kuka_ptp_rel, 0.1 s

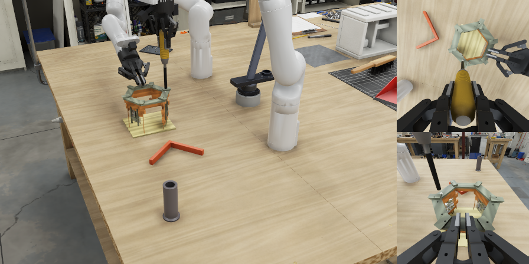R joints -41 66 -58 119 -38 26 131, 427 -74 148, -3 91 -40, 100 3 0, 8. L joints 48 17 2 84 1 79 -63, 361 21 320, 2 2 -100, 29 -96 -1, 30. Camera 864 1395 827, -36 -78 -51, -91 42 0

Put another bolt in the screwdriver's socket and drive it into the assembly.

R: PTP_REL {A1 -0.32, A2 -0.82, A3 -0.19, A4 0.03, A5 -0.01, A6 0.65, A7 -0.54}
R: GRIP(9.0)
L: PTP_REL {A1 -0.22, A2 -0.21, A3 -0.03, A4 -1.71, A5 -0.34, A6 1.73, A7 0.26}
L: GRIP(0.0)
